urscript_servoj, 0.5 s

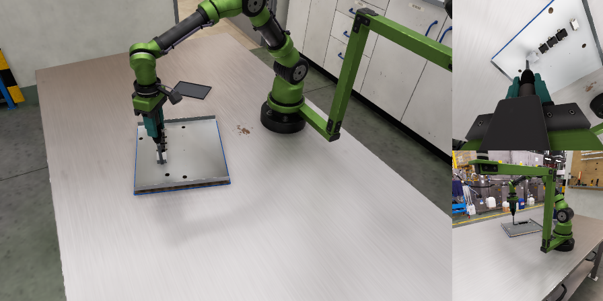R joints -6 32 -2 80 -22 81 26, 483 44 157, 0 0 -100, -71 -71 0, 30. Camera 634 802 752, -33 -66 -67, -90 44 0
servoj([-0.1098, 0.5591, -0.0312, 1.3903, -0.3810, 1.4166, 0.4579])
rq_move(175)

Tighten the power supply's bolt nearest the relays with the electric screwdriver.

servoj([-0.0519, 0.4961, -0.0476, 1.4189, -0.3908, 1.4573, 0.3699])
rq_move(255)
